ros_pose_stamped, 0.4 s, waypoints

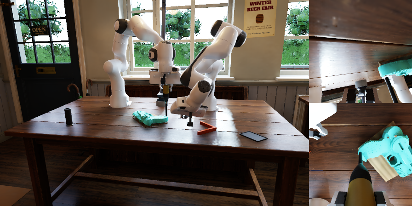R 428 104 223, -1 0 -100, -1 -100 0, 36. L 495 221 73, -53 -39 -75, 37 -91 21, 12. Camera 1712 312 474, -95 -21 -25, -21 98 -2
right_pose: {position: {x: 0.4279, y: 0.1038, z: 0.2227}, orientation: {x: -1.000, y: 0.004, z: 0.007, w: 0.001}}
right_gripper: {position: 0.0363}
left_pose: {position: {x: 0.4955, y: 0.2210, z: 0.0732}, orientation: {x: 0.924, y: 0.146, z: -0.314, w: 0.162}}
left_gripper: {position: 0.0119}

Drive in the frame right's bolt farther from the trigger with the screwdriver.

right_pose: {position: {x: 0.4274, y: 0.1028, z: 0.2180}, orientation: {x: -1.000, y: 0.004, z: 0.005, w: 0.002}}
right_gripper: {position: 0.0264}
left_pose: {position: {x: 0.4954, y: 0.2211, z: 0.0732}, orientation: {x: 0.924, y: 0.146, z: -0.314, w: 0.162}}
